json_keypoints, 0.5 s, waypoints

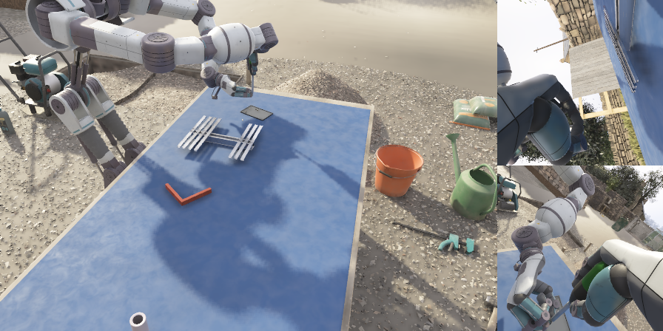R 741 187 290, -8 18 -98, -48 86 19, 21, tips 21 36 153, 34 77 154, 9 76 154. L 744 191 162, 95 26 -18, -31 91 -28, 0, tips 24 -51 133, 28 -65 135, 9 -55 83. Base. Camera 1231 -1426 968, -24 77 -59, 95 31 2
{"right": {"points": [750.5, 166.1, 408.1, 751.0, 170.0, 286.5, 731.7, 205.0, 294.3], "thumb": [21.1, 35.6, 152.9], "index": [34.0, 77.0, 154.5], "middle": [8.5, 76.4, 154.1]}, "left": {"points": [630.2, 159.7, 182.9, 740.9, 200.5, 158.9, 747.0, 182.2, 164.4], "thumb": [24.2, -51.0, 133.4], "index": [28.1, -64.8, 134.9], "middle": [8.8, -55.2, 83.3]}, "base": [0.0, 0.0, 0.000]}

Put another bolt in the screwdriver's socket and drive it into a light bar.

{"right": {"points": [750.3, 166.2, 423.9, 747.5, 175.8, 303.6, 735.1, 198.2, 308.5], "thumb": [25.3, 65.5, 142.9], "index": [30.8, 59.2, 147.7], "middle": [8.5, 67.2, 150.2]}, "left": {"points": [629.9, 158.9, 184.1, 740.5, 199.9, 159.9, 746.7, 181.7, 165.3], "thumb": [24.5, -54.5, 130.8], "index": [28.2, -63.3, 134.0], "middle": [8.8, -54.8, 82.6]}}
